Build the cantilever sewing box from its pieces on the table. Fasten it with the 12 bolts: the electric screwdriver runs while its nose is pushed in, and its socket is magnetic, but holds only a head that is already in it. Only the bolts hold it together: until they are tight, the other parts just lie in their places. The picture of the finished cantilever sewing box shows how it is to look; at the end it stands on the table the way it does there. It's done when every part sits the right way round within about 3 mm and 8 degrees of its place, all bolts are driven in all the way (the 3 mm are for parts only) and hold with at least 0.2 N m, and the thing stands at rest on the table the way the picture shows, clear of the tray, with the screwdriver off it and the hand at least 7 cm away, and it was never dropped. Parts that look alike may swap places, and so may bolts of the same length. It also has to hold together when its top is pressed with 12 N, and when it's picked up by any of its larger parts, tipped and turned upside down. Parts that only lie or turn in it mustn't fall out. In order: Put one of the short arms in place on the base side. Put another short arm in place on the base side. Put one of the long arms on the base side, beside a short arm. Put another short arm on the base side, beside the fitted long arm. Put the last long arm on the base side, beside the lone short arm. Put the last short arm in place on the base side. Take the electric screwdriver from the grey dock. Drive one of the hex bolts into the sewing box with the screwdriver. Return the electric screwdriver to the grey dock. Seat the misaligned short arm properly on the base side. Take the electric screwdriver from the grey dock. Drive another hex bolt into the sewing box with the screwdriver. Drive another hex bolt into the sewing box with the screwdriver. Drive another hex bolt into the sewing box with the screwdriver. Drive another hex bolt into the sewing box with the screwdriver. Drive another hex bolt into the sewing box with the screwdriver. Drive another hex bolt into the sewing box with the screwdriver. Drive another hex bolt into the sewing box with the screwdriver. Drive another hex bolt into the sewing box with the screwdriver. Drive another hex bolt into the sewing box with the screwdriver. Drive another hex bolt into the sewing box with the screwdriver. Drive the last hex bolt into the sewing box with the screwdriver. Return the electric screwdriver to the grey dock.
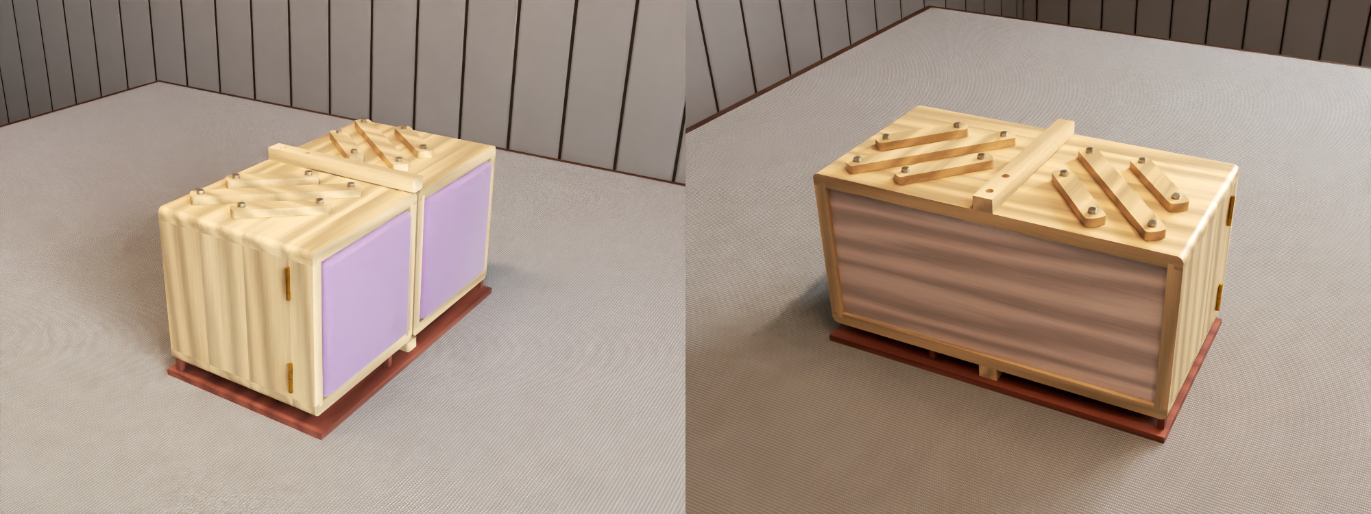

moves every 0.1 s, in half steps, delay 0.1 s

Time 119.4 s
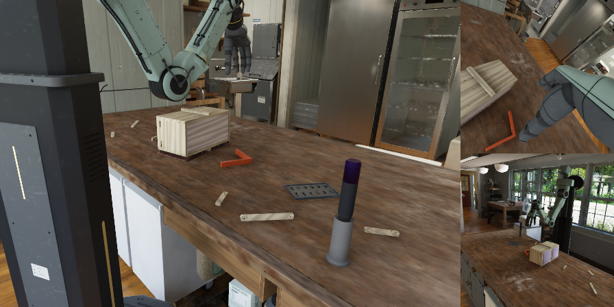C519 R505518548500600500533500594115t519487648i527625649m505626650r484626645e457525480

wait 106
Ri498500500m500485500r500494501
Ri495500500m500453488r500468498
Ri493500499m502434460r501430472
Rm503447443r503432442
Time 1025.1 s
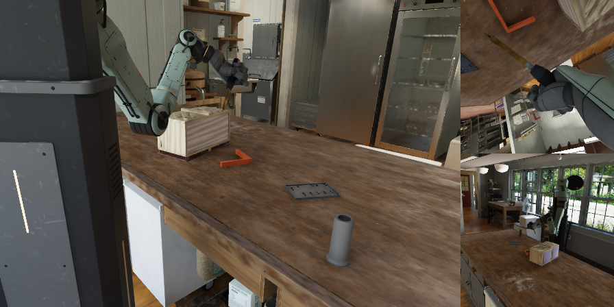C519 R519521537593502462526570566000t544576623i527549579m507548579r487544572e440553481

R439458511528512485500
R437464510528512485500
R436474507530512486500
R437482506530512486500i502507492
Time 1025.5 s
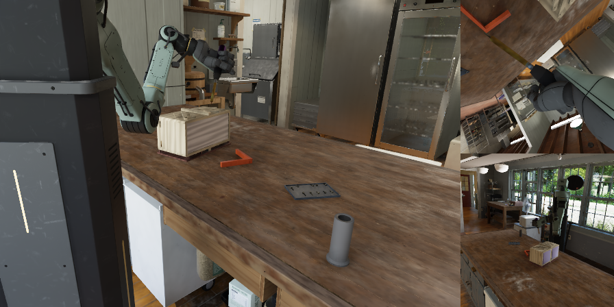C519 R505512540589500454540550577000t544576623i527549579m507548579r487544572e432552484

R439494504529510487500
R437504503531510489500
R436514500532508487500m500507491
R439526500531508489500
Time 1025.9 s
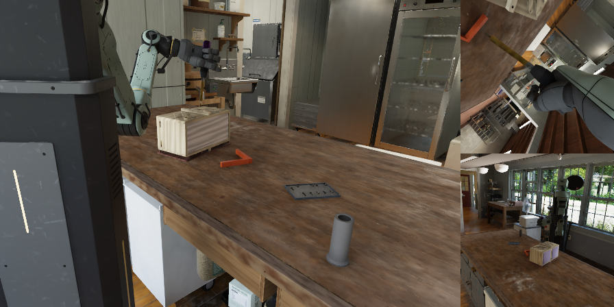C519 R491511540585503448550526583000t544576623i527549579m507548579r487544572e424554483

R452534498524506492500i501507492
R468538499518504494500
R484534499511502497500i500507492m499507491
R496526500
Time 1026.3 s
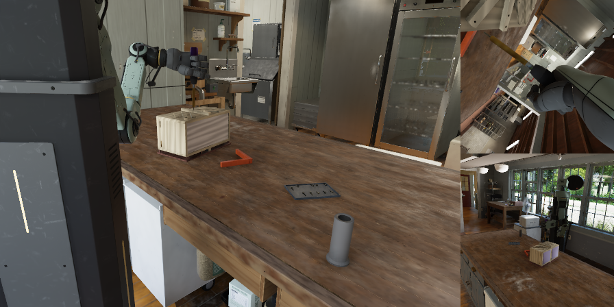C519 R481519540584506446554508584000t544576623i527549579m507548578r487544572e418558477

R500514500
hold
hold
hold
Rm500507491
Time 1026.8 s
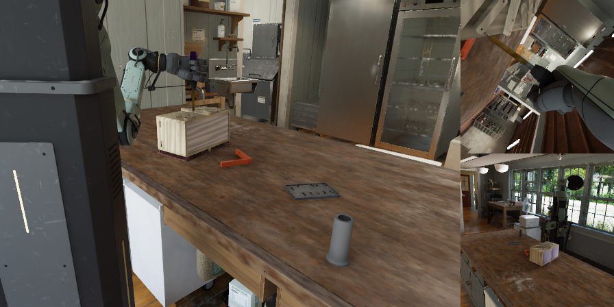C519 R481522540584506446554507584000t544576623i527549579m507548578r487544572e418560475

hold
R500498500502500501500
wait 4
Rm501507491
hold
hold
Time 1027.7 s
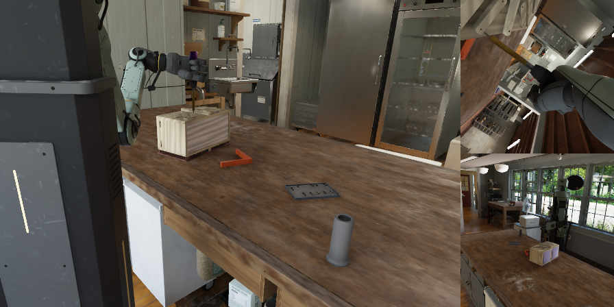C519 R481522540584507446554507584000t544576623i527549579m507548578r487544572e418560475

Ri501507492
hold
Rm500507491
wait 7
Rm499507491
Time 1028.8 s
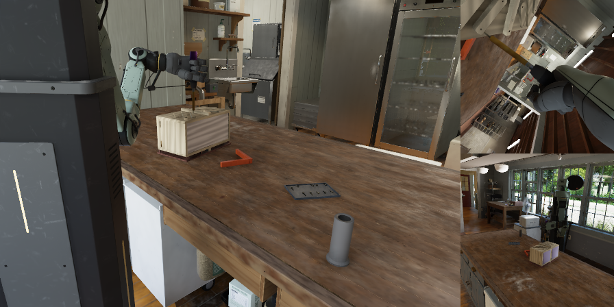C519 R481522540584507446554507584000t544576623i527549579m507548578r487544572e418560475

hold
hold
hold
Rm500507491
hold
hold
hold
Ri502507493
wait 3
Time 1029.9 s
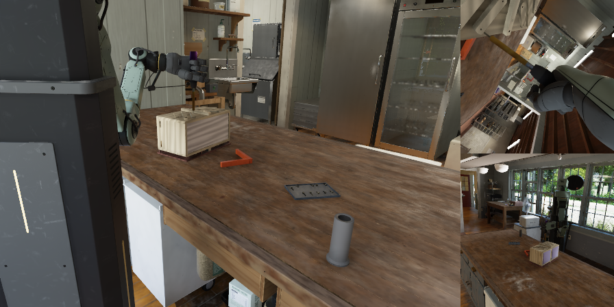C519 R481522540584507446554507584000t544576623i528549579m507548579r487544572e418560475

R497502501501500498500r500508492
R494506501i501507492
R496504500501500498500m501507491
Ri500507492
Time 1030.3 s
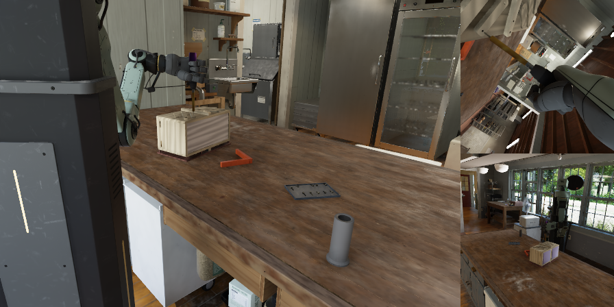C519 R480523540584506446554506584000t544576623i527549579m507548578r487544572e418560474

R500500500
Rm500507491r499508493
hold
hold
hold
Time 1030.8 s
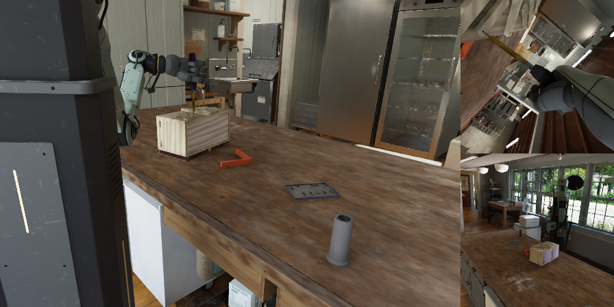C519 R480523540584505446554506584000t544576623i527549579m507548578r487544572e417560474

hold
R500498500
Rr499508493
Rm499507491
hold
hold
hold
Rm500507491
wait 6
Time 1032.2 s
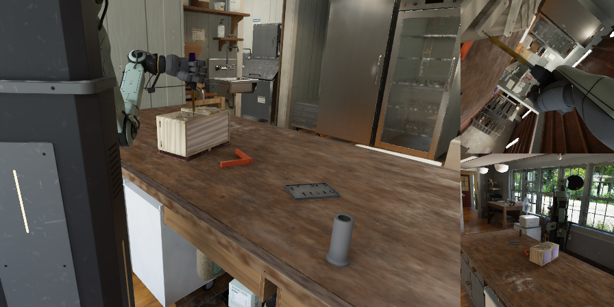C519 R480523540584505446554506584000t544576623i527549579m507548578r487544572e417560474

Rr499508493
hold
R500500500
R500506500m501507491
R500510500i501507493e500512500
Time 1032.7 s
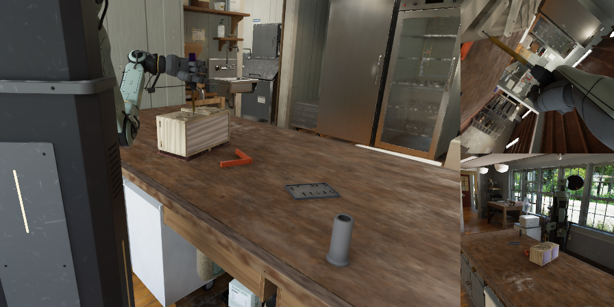C519 R480523541584505446554506584000t544576623i527549579m507548578r487544572e418560474

hold
hold
Rm500507491
hold
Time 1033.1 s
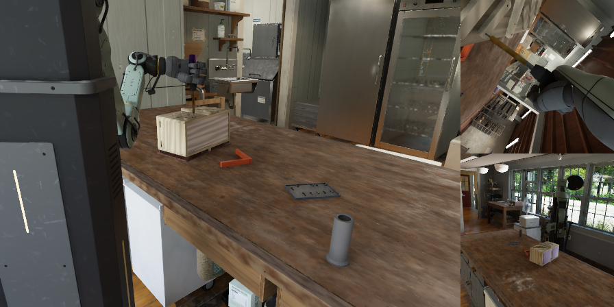C519 R481524541584505446554506584000t544576623i527549579m507548579r487544572e418562474

hold
hold
hold
Ri501507492
hold
hold
hold
Rm499507491
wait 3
Rm500507491
hold
R498500499
R498502499
Rr499508492
hold
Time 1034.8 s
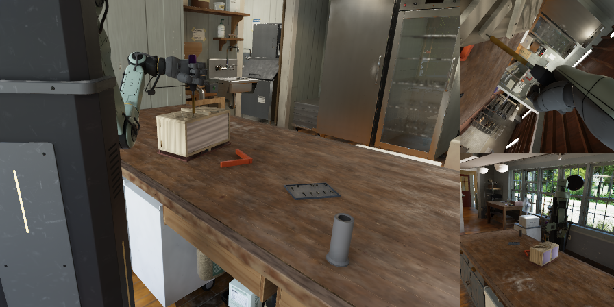C519 R480525540584505446554506584000t544576623i527549579m507548579r487544572e417562474

hold
hold
hold
hold
Rm501507491
hold
hold
hold
hold
Rm500507491
hold
hold
hold
Rr500508493
hold
hold
Rm499507491r499508493
hold
hold
hold
hold
hold
hold
Rm500507491
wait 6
Rm501507491
Rr499508493
hold
hold
hold
hold
hold
Rm500507492
hold
hold
R501500498502502501500m499507491
R501504498
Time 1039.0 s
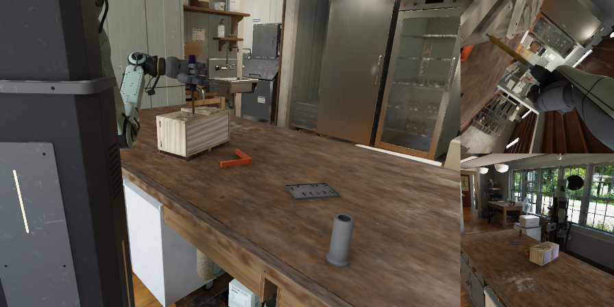C519 R480525540584505446554506584000t544576623i527549579m507548579r487544572e417562474

R501506498
R499506497
R501504498m500507491
R501508498
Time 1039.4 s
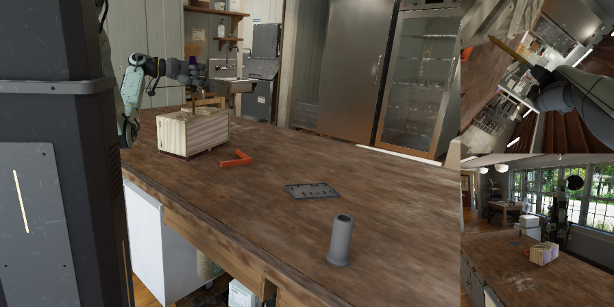C519 R480526540583506445555505584000t544576623i527549579m507548579r487544572e418562473

R504510498
R504510498
R503508499
hold
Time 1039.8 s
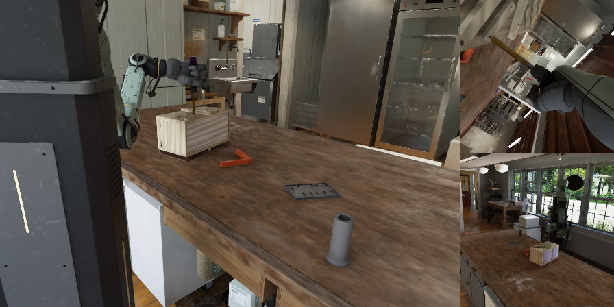C519 R481527540583507445554505584000t544576623i527549579m507548579r487544572e418562473

R502508501
Rr499508492
hold
Rm501507491
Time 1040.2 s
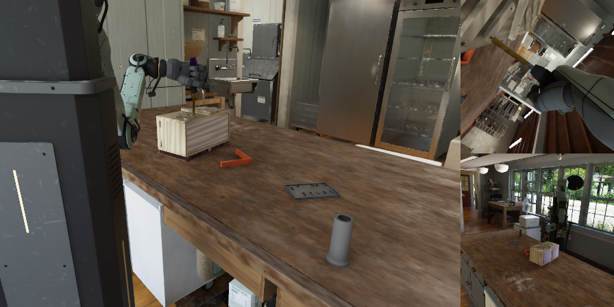C519 R481527540583508445554505584000t544576623i527549579m507548579r487544572e418562473

R500508500
hold
hold
hold
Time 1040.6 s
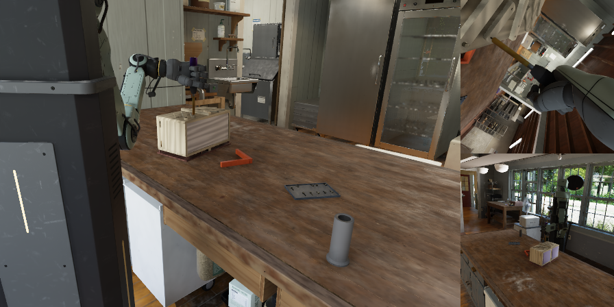C519 R481527540583508445554505584000t544576623i527549579m507548579r487544572e418562473

hold
Rm500507491
hold
hold
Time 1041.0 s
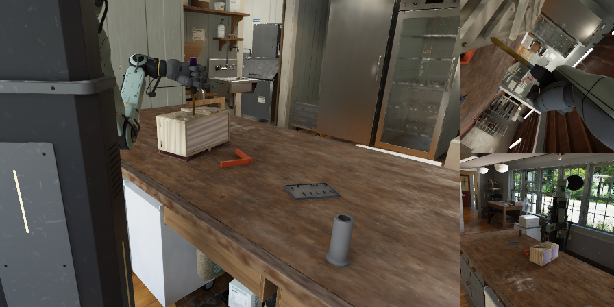C519 R481527540583508445554505584000t544576623i527549579m507548579r487544572e418562473

hold
R500508500
hold
hold
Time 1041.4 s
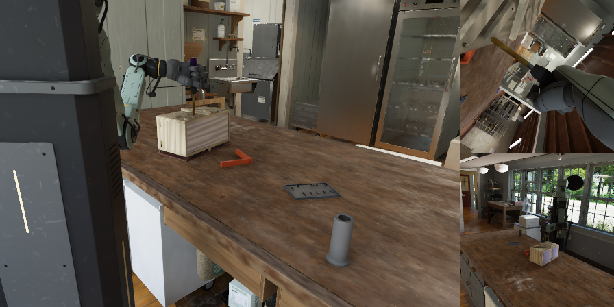C519 R481528540583508445554505584000t544576623i527549579m507548579r487544572e418562472

Rr500508493
R502508501
hold
hold
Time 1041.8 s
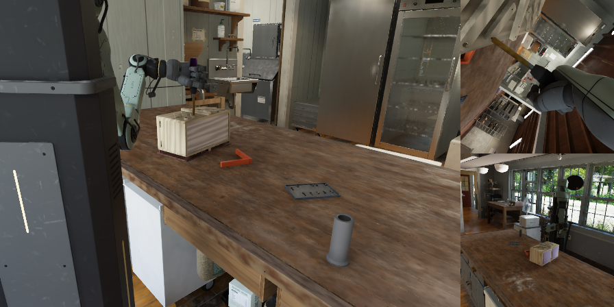C519 R481528540583508445554505584000t544576623i527549579m507548579r487544572e418562472

hold
hold
hold
R500508500
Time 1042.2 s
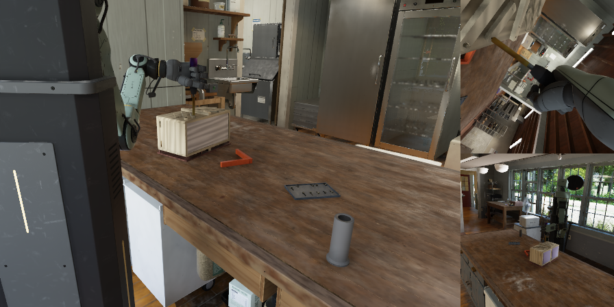C519 R481528540583508445554505584000t544576623i527549579m507548579r487544572e418562472

hold
hold
hold
Rr499508493
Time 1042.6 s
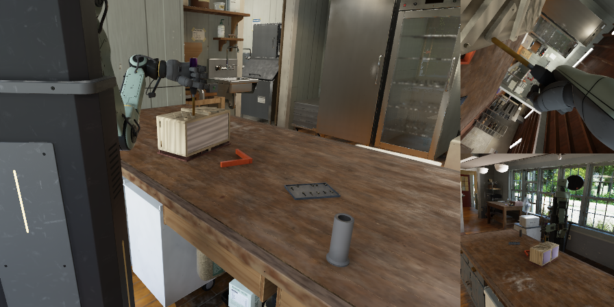C519 R481528540583508445554505584000t544576623i527549579m507548579r487544572e418563472

R502508501
Rm499507490
hold
R501508498
